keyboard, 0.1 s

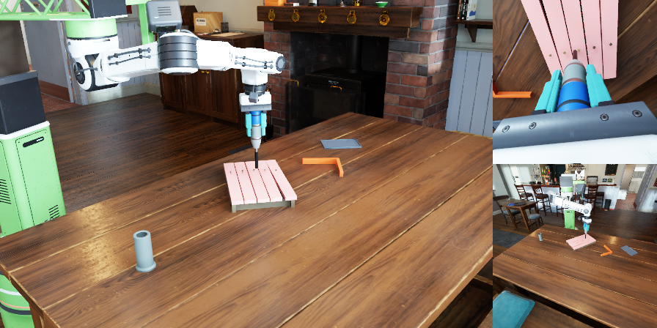R 16 447 1433, 0 100 0, -99 0 -11, 35. Base. Camera 625, -1 36 93, 100 3 0

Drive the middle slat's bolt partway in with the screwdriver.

> a2 f1 s1 x35
